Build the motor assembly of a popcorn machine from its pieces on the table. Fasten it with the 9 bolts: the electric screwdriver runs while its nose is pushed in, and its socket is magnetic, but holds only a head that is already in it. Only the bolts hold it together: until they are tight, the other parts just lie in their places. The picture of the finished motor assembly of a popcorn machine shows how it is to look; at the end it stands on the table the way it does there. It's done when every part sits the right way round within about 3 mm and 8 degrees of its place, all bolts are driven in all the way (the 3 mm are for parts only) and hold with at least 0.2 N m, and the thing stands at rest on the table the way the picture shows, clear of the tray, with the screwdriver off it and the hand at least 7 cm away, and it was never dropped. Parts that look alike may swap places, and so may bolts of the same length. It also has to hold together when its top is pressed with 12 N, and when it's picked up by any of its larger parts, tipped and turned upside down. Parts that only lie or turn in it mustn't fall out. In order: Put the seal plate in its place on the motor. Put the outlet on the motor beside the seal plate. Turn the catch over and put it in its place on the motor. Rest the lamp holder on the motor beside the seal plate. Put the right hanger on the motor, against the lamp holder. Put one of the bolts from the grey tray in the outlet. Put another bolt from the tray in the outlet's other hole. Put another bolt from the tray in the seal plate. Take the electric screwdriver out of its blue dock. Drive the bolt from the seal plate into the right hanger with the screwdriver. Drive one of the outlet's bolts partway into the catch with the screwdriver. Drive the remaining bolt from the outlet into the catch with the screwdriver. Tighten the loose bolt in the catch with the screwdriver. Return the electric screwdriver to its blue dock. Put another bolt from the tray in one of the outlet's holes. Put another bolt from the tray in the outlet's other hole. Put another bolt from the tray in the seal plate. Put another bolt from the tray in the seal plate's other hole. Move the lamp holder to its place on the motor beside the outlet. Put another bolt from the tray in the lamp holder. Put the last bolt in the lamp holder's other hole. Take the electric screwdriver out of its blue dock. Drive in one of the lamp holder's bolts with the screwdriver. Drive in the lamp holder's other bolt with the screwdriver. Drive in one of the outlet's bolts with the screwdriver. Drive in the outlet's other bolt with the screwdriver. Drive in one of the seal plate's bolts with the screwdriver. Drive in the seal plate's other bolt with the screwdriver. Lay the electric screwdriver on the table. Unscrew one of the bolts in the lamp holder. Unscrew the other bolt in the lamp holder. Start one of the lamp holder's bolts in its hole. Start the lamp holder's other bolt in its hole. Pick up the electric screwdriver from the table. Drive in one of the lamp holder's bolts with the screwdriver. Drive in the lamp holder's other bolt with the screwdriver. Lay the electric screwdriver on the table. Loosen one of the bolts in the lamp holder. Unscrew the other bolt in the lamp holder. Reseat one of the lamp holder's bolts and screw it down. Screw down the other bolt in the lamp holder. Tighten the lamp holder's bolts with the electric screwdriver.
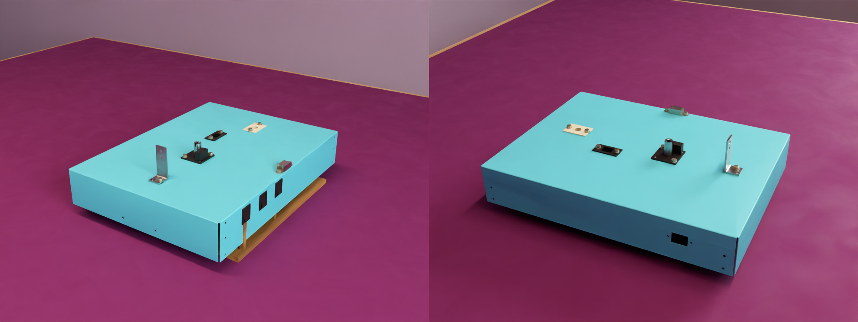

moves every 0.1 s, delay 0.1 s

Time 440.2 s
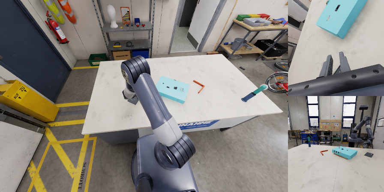C554 R500676390551558563552537423020e490565325 E494554

R475507494497478485500
R475509493498479485500
R475514492498479485500
R475518493498479485500
R479522496499482487500
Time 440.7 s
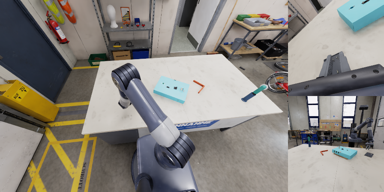C554 R486682387537549579587513452020e479574323 E494554

R484524498499486490500
R491522501499492494500
R498517503
R502509503500499500500
hold
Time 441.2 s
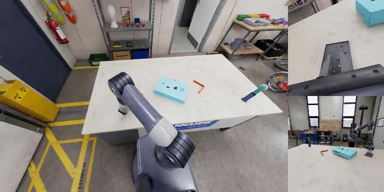C554 R480694387529546584595500468020e475584325 E494554

hold
hold
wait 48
R501500500500500500494
R501501501
R502502501
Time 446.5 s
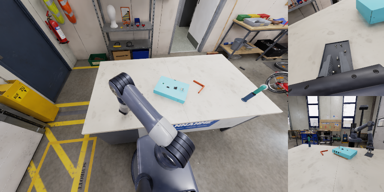C554 R480694388529546584595500468015e475585326 E494554

R502502501500501500497
R502502501
R502502502
R501502502
R501502502500501501500
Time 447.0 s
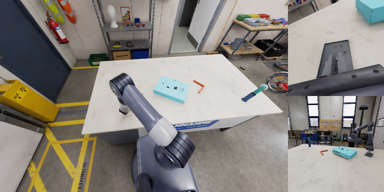C554 R480695389529546584594499467011e475586326 E494554

R501502501
R501503501
R501503500
hold
R500501499
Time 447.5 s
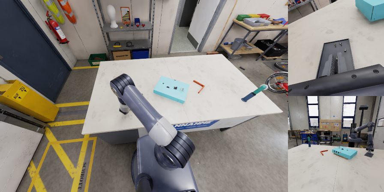C554 R480697390530546584594500466011e475588327 E494554

R500501499
R501501499
R501501500
R501501500
R501502499
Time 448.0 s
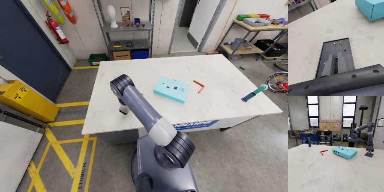C554 R480698390530546584594500466011e475589327 E494554

R501499499
hold
hold
hold
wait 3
R501500499
